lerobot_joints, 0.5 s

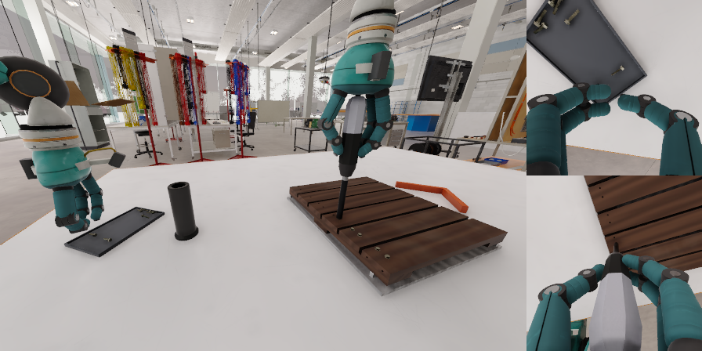R joints 113 68 -85 106 -79 81 -28, 490 -181 187, 3 0 -100, 0 -100 0, 19, tips 0 -18 144, 12 17 146, -12 18 145. L joints 106 74 -106 99 -83 60 -110, 498 302 46, 0 0 -100, -90 -44 0, 7, tips 0 13 129, 12 -12 131, -12 -11 130. Torso joints 430. Base. Head -4 20. Camera 194 -7 246, 94 -7 -34, -8 -100 0
{"right_j1.pos": 112.5, "right_j2.pos": 67.8, "right_j3.pos": -84.8, "right_j4.pos": 105.9, "right_j5.pos": -79.4, "right_j6.pos": 81.4, "right_j7.pos": -28.3, "right_grip.pos": 15, "right_thumb_x.pos": 0.0, "right_thumb_y.pos": -17.7, "right_thumb_z.pos": 143.9, "right_index_x.pos": 11.5, "right_index_y.pos": 17.4, "right_index_z.pos": 145.7, "right_middle_x.pos": -11.5, "right_middle_y.pos": 18.5, "right_middle_z.pos": 145.5, "left_j1.pos": 106.2, "left_j2.pos": 73.8, "left_j3.pos": -106.0, "left_j4.pos": 99.3, "left_j5.pos": -82.5, "left_j6.pos": 60.1, "left_j7.pos": -109.7, "left_grip.pos": 6, "left_thumb_x.pos": 0.0, "left_thumb_y.pos": 12.6, "left_thumb_z.pos": 129.0, "left_index_x.pos": 11.5, "left_index_y.pos": -11.6, "left_index_z.pos": 130.6, "left_middle_x.pos": -11.5, "left_middle_y.pos": -11.4, "left_middle_z.pos": 130.5, "t1.pos": 429.8, "forward.pos": 0.0, "left.pos": 0.0, "turn_left.pos": 0.0, "pan.pos": -4.3, "tilt.pos": 20.0}

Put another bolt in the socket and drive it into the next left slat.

{"right_j1.pos": 111.7, "right_j2.pos": 67.8, "right_j3.pos": -85.2, "right_j4.pos": 106.3, "right_j5.pos": -80.0, "right_j6.pos": 80.4, "right_j7.pos": -28.2, "right_grip.pos": 3, "right_thumb_x.pos": 0.0, "right_thumb_y.pos": 6.7, "right_thumb_z.pos": 132.0, "right_index_x.pos": 11.5, "right_index_y.pos": -2.6, "right_index_z.pos": 137.8, "right_middle_x.pos": -11.5, "right_middle_y.pos": -1.6, "right_middle_z.pos": 137.6, "left_j1.pos": 106.3, "left_j2.pos": 73.8, "left_j3.pos": -106.0, "left_j4.pos": 99.1, "left_j5.pos": -82.4, "left_j6.pos": 60.3, "left_j7.pos": -109.8, "left_grip.pos": 6, "left_thumb_x.pos": 0.0, "left_thumb_y.pos": 12.9, "left_thumb_z.pos": 129.1, "left_index_x.pos": 11.5, "left_index_y.pos": -11.5, "left_index_z.pos": 130.6, "left_middle_x.pos": -11.5, "left_middle_y.pos": -11.5, "left_middle_z.pos": 130.3, "t1.pos": 429.2, "forward.pos": 0.0, "left.pos": 0.0, "turn_left.pos": 0.0, "pan.pos": -4.2, "tilt.pos": 20.0}
